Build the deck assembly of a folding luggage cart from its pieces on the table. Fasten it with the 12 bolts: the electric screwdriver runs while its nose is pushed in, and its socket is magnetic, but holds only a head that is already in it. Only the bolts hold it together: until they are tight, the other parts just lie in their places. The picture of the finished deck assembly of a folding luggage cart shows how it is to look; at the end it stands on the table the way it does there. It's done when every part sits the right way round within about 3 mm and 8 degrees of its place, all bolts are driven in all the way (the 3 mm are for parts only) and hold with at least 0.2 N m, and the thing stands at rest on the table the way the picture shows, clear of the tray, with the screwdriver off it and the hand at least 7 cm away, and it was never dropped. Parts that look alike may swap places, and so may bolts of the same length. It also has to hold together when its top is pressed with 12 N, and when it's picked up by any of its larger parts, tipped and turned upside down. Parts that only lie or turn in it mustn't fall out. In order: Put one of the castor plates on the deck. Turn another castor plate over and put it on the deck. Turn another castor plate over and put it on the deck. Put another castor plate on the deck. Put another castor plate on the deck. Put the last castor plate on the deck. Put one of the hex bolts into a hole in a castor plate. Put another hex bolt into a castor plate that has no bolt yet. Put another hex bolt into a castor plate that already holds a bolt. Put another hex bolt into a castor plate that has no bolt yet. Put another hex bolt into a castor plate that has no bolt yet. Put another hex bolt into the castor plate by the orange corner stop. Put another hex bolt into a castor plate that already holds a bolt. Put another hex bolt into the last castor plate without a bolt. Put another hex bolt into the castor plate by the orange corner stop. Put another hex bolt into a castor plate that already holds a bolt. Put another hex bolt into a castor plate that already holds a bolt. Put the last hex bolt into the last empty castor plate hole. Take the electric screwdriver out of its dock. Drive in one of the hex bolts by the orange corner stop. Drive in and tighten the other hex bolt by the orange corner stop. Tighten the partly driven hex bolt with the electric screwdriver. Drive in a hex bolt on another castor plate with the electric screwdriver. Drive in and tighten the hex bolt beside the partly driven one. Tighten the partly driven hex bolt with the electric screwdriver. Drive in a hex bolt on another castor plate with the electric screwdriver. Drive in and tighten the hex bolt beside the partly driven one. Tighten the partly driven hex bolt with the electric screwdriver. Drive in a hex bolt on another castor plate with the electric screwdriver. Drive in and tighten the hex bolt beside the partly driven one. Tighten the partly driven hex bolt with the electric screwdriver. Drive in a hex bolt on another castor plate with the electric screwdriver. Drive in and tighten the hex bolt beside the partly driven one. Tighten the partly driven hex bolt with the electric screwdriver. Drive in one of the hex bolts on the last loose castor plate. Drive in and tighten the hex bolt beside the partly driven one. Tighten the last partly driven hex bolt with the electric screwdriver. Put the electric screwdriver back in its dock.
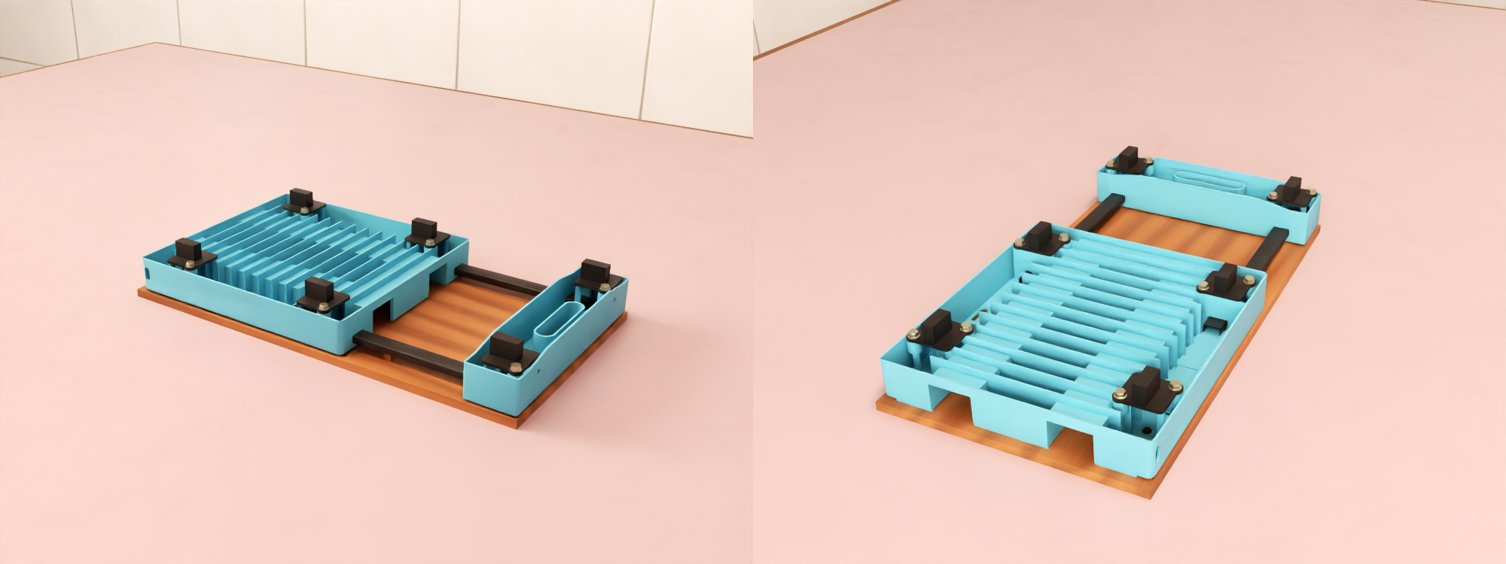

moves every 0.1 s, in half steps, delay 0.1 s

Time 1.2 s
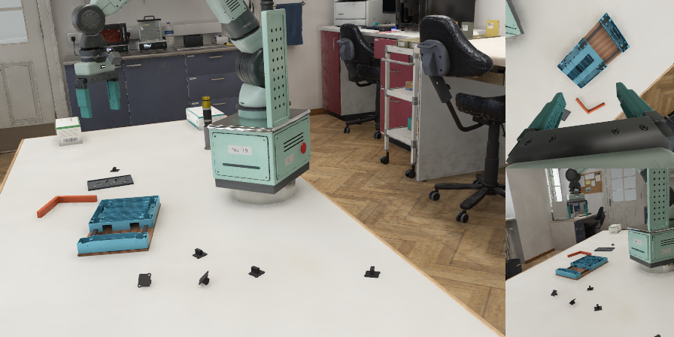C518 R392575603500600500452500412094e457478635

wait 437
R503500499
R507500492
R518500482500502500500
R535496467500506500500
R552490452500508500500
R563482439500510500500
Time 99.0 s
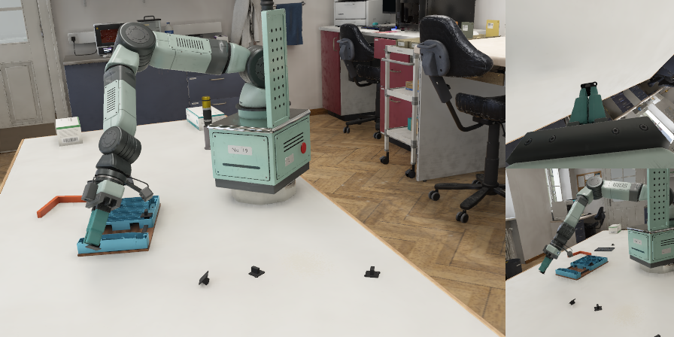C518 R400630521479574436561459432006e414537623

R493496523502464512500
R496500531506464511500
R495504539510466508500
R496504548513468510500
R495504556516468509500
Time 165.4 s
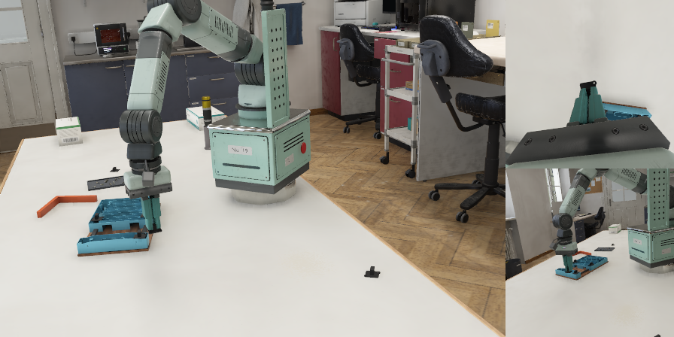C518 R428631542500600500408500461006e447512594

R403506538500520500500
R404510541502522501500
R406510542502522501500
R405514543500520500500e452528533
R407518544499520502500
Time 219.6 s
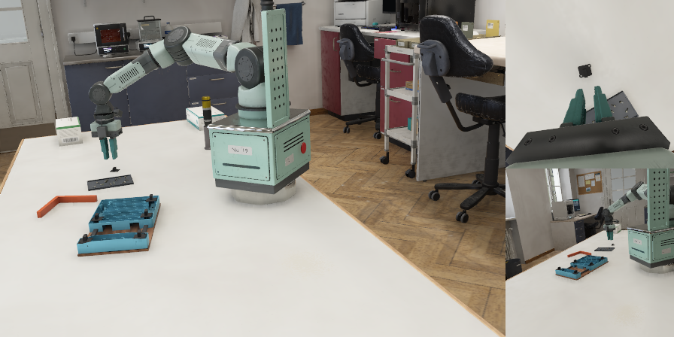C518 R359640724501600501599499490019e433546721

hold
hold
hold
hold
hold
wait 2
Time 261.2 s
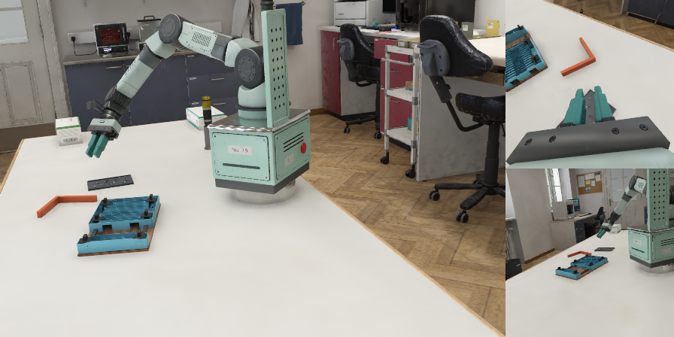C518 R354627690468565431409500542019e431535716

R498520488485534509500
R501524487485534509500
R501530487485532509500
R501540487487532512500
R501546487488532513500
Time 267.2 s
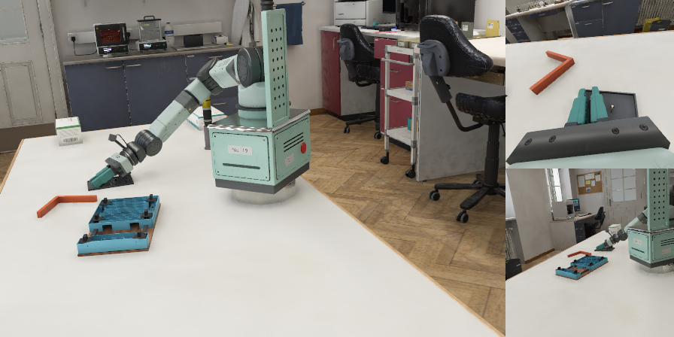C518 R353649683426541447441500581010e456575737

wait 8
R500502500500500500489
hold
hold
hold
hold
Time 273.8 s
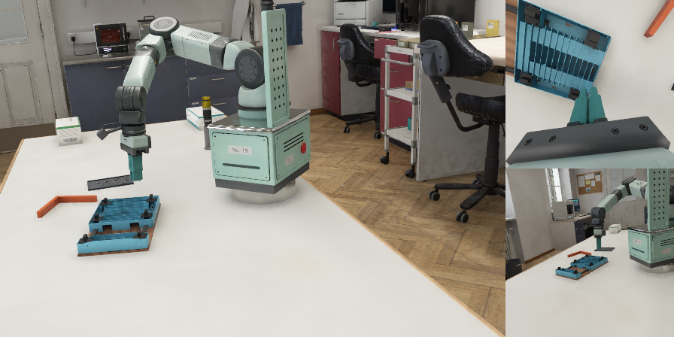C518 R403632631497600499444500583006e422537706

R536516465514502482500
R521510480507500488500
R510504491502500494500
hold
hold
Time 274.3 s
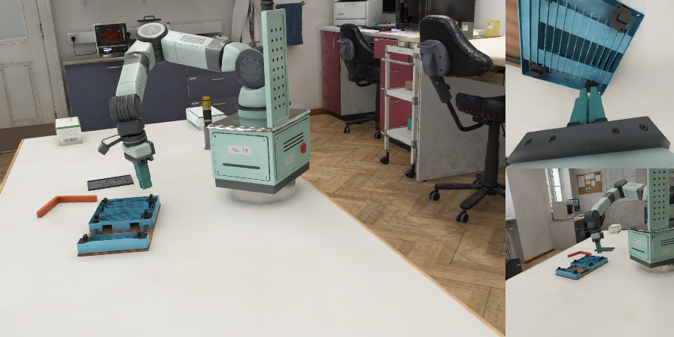C518 R410635624510599507444500583006e414540693

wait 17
R498502499
R495506496
R491514494
R489524491
R489530491
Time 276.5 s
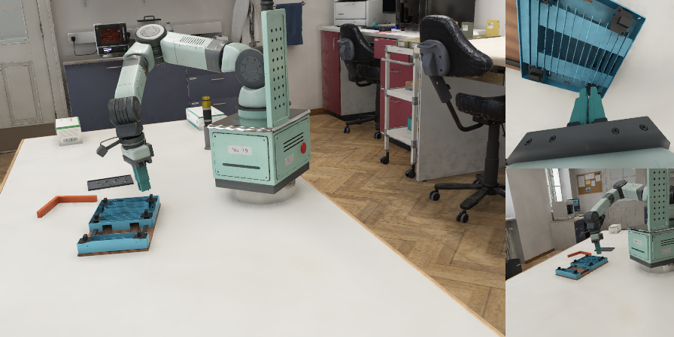C518 R409637624510599507445500583006e414541692

R491526494503500499500
R497520497
R498512499500500500500
R500506500
hold
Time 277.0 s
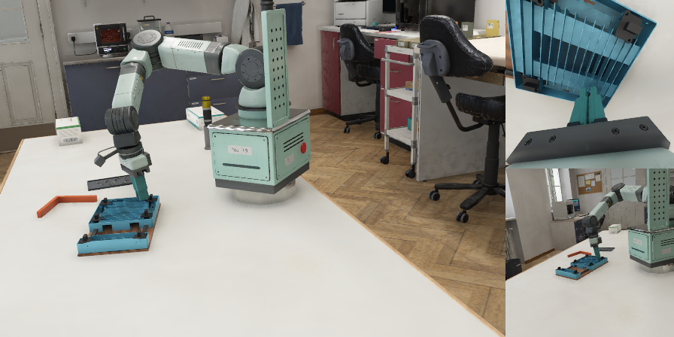C518 R407642623511599508444500583006e412545689

hold
hold
hold
Re499438461
hold
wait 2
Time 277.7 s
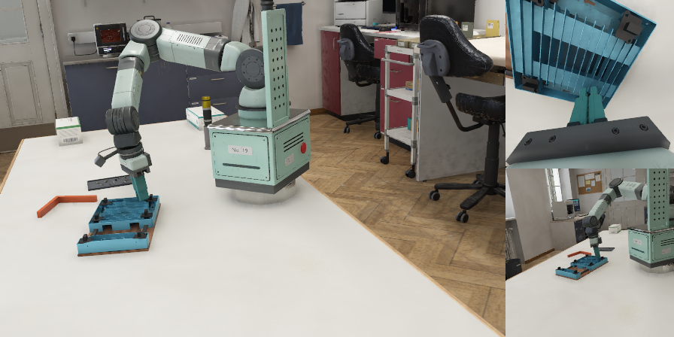C518 R407642623510599508444499583006e412537684

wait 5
R500502500
hold
R500502500
R500502500
R500504500
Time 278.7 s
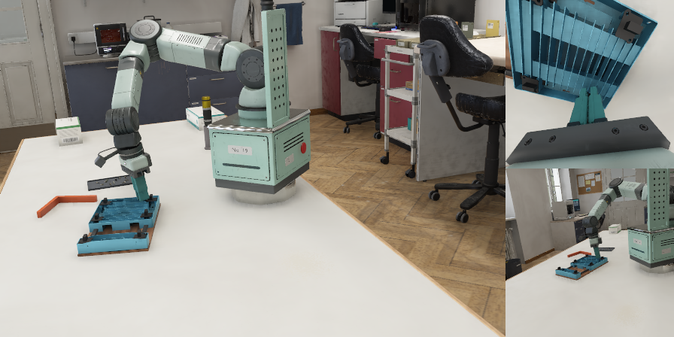C518 R407643623511599508444500583006e412538684

hold
R500502500
hold
R500502500
hold
R500502500
R500502500
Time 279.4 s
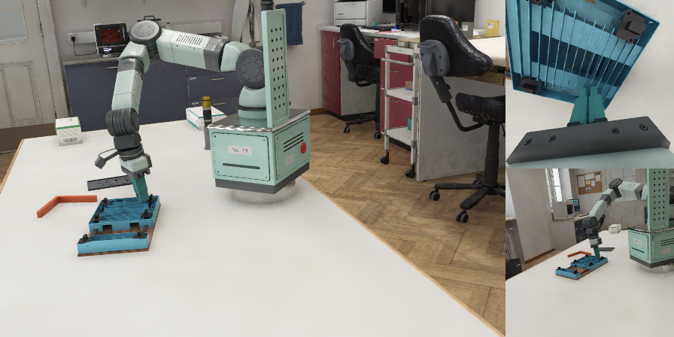C518 R407643622511599508444500583006e411538684

R500504500
hold
R500502500
R499502502
hold
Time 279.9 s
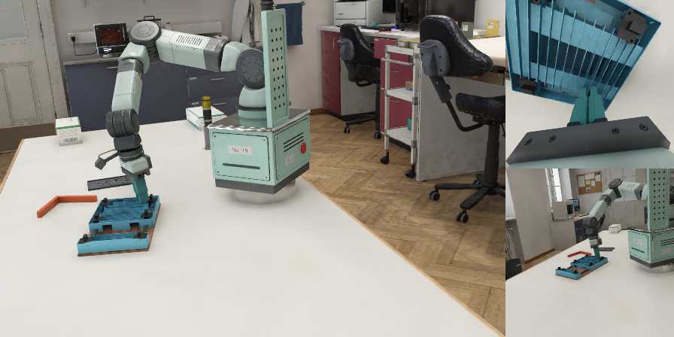C518 R407644622511599508444500583006e411539684

R500502500
hold
hold
R500500500e506414427
hold
hold
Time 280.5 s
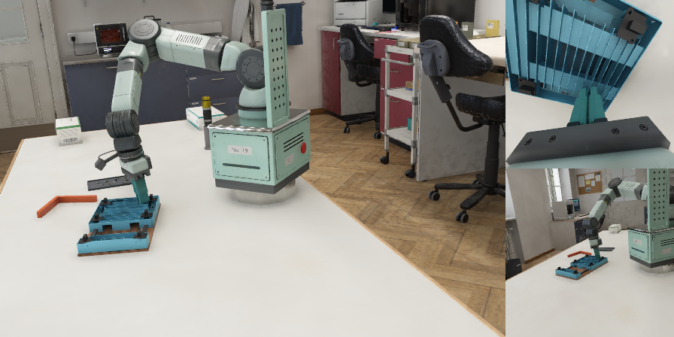C518 R407645623511599508444500583006e411532678

hold
hold
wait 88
R500500500500500500515
R500500500500500500504
hold
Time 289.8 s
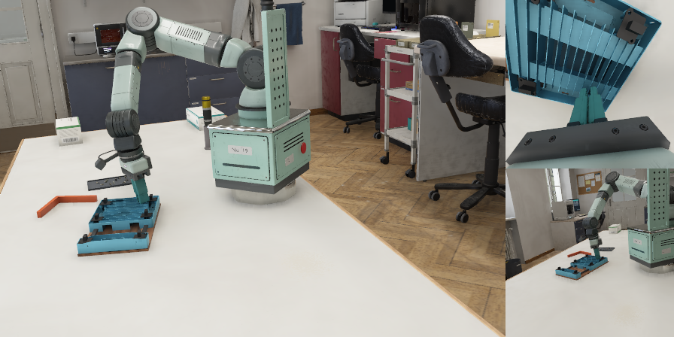C518 R407644623511599508444500583006e412528675

R500498500
R500494500
R500488500
R499484504499502502500
R492482510496504505500
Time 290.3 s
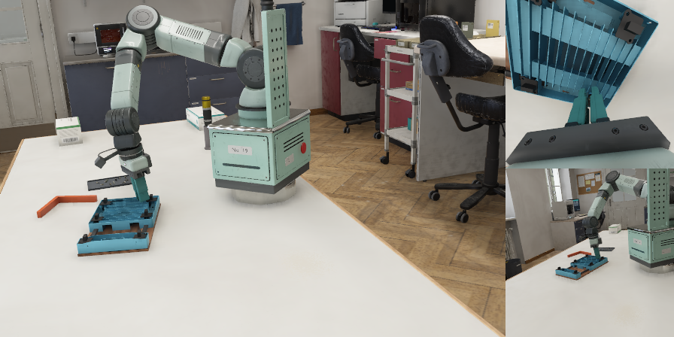C518 R407643623510599507445500583010e412527675

R484478519494508509510
R473476530491516516500
R466478540487520521500
R461482549486522524500
R460486551488524525500e531470545
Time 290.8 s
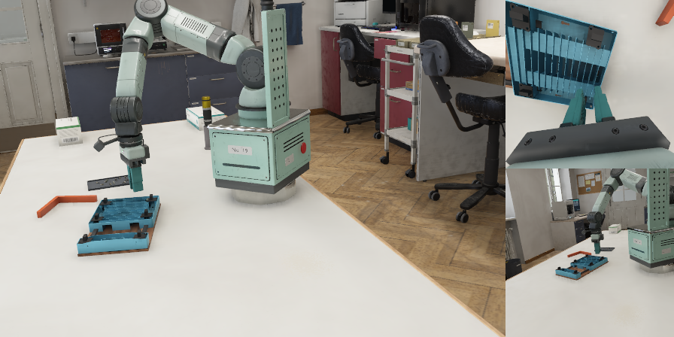C518 R401637630498600499455500589020e418519682

R460488551489524528500
R460490551491524529500
R460494551491524527500e523506555
R462496551493524527500
R461498553494524530500
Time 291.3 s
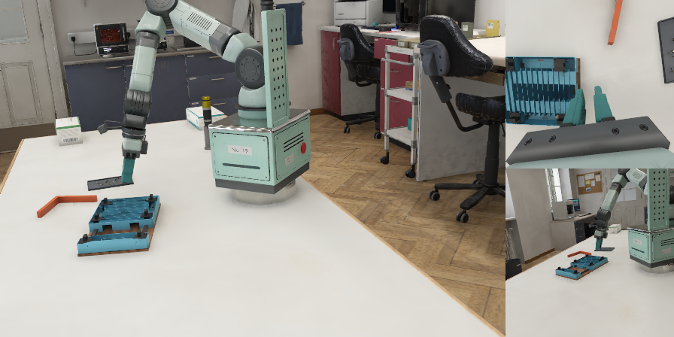C518 R391635644472596493476500597020e425514694

R459498553494524530500
R459498553496524531500
R460498551496524531500
R459500554498524532500
R460502555501524530500
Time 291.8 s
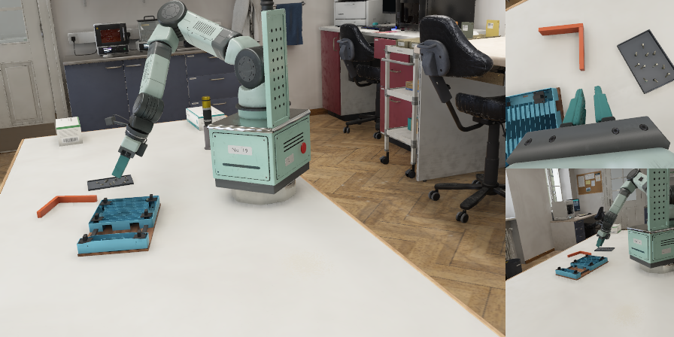C518 R380634658446584499498500600020e431525711

R460504555503524529500
R460504555503524529500
R460506555505524530500
R462510556505524530500
R462516556507524531500
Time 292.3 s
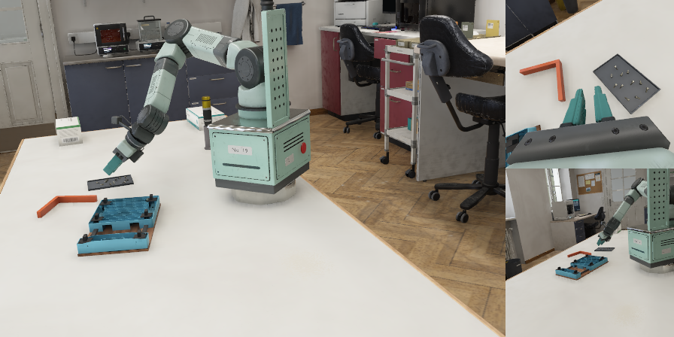C518 R370635673428567515520500598020e434540721

R463520554508524529500
R466524553508522527500
R470528548510520523500
R477528536508516518500
R483526526506512513500
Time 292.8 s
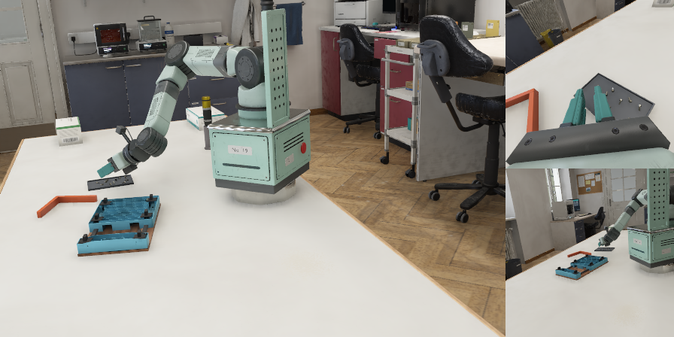C518 R361642686419547535539500592020e433558722

R490522513503506508500
R496518505
R500510500
R500504500
R500502500
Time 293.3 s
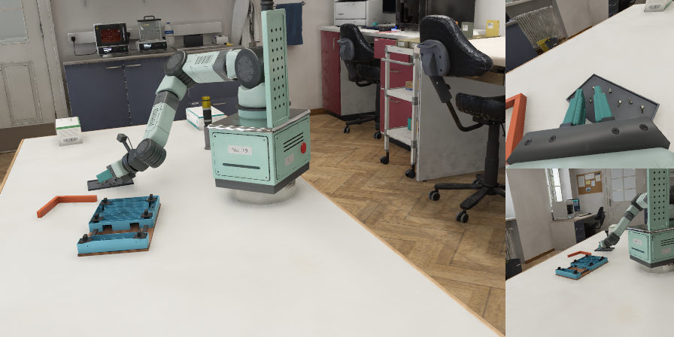C518 R359646689418542539543500590020e432565721

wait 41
R500500500500502500491
R497502501
R494506500
R494508500
R496508499500502500500
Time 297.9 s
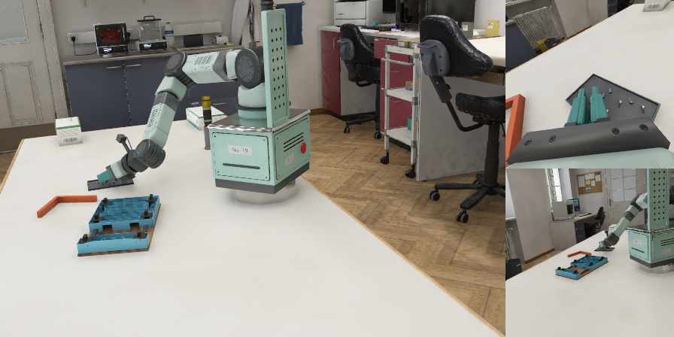C518 R359647689418542539544500590011e431566720

R498510499
R498510499
R499506502
R500504500
R500504500
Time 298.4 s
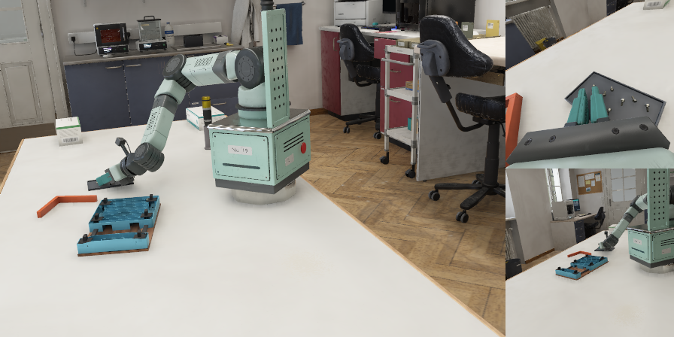C518 R358649689419542540544500590011e431568719

R500506500
hold
R500500500
hold
hold
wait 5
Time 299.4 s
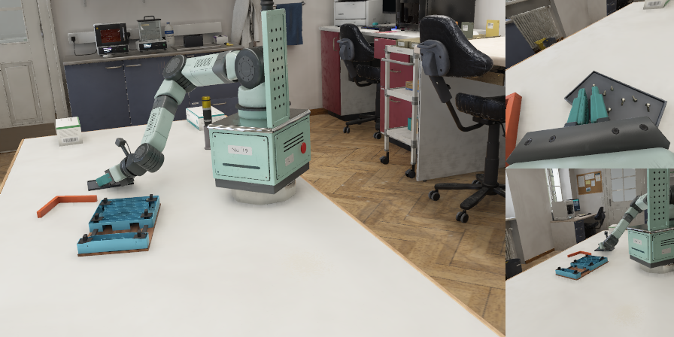C518 R358649689419542540544500590011e431569719

R500500500500500500489
hold
hold
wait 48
R500494500
R501488498
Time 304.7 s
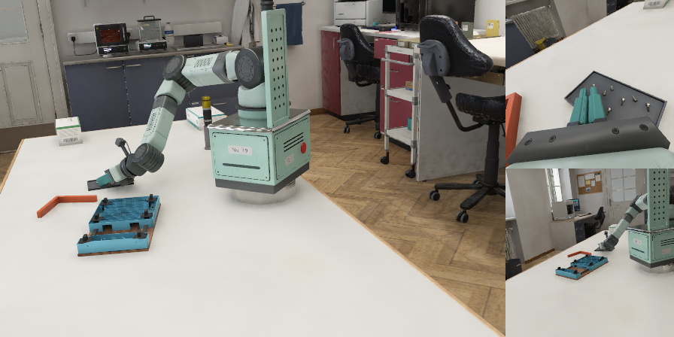C518 R358649689419542540544500590006e431569719

R500482494498496499500
R502476486499490497500
R503472476499482493500
R504470463497472490500
R505468457496466488500
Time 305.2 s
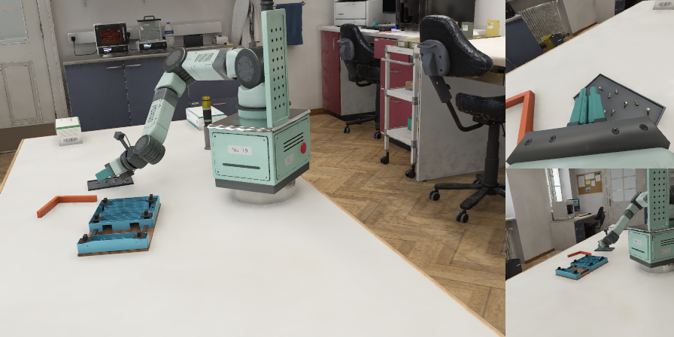C518 R358643685417545532536500593006e431563721

R506470453496464488500
R507472451497464486500
R508476449499464487500
R509480450499462487500
R509482450499462487500
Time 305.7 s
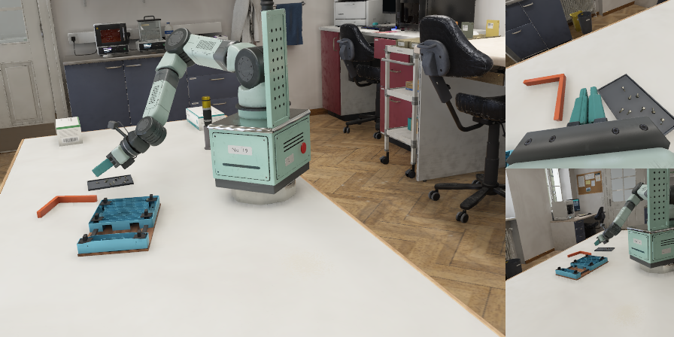C518 R360636672417556503504499600006e434547722

R511482451501462487500
R511482451501464487500
R511486453503464486500
R512488453503464486500
R513490451505462487500
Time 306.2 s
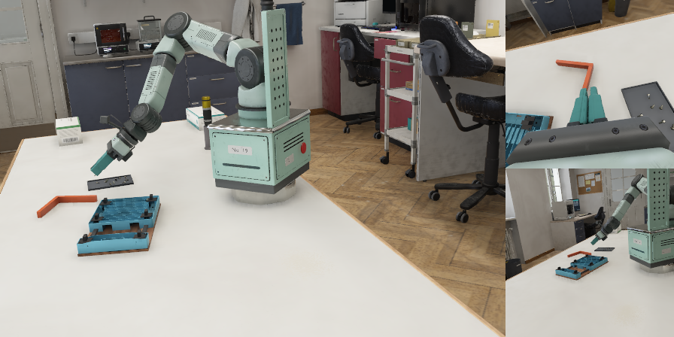C518 R363632659428565478470500595006e434534720

R513490451505462487500
R513492451505464487500
R514492454506464490500
R515494452508464490500
R515496452508464490500
